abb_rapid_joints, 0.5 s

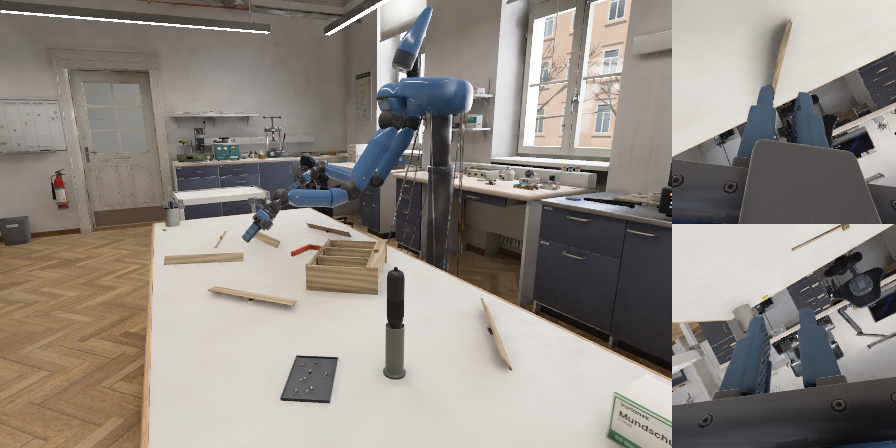R joints -18 25 85 33 -57 -14, 685 82 191, 58 66 -48, -58 75 32, 26. L joints 43 28 68 -15 -49 156, 553 712 85, 40 64 -66, -37 77 52, 18. Torso joints 637. Base. Camera -369 2017 501, 36 -90 -23, -93 -37 -2
T_ROB_R: MoveAbsJ [-17.6,24.9,84.9,32.5,-56.8,-14.2], vmax, fine, tool0;
T_ROB_R: g_MoveTo 26.1;
T_ROB_L: MoveAbsJ [42.9,27.9,67.8,-14.7,-48.6,156.3], vmax, fine, tool0;
T_ROB_L: g_MoveTo 17.9;
Set_torso [636.9];
Set_base [0.0,0.0,0.0];

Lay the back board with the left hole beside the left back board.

T_ROB_L: MoveAbsJ [43.8,28.7,66.3,-14.5,-47.8,156.1], vmax, fine, tool0;
Set_base [0.0,-0.2,0.0];
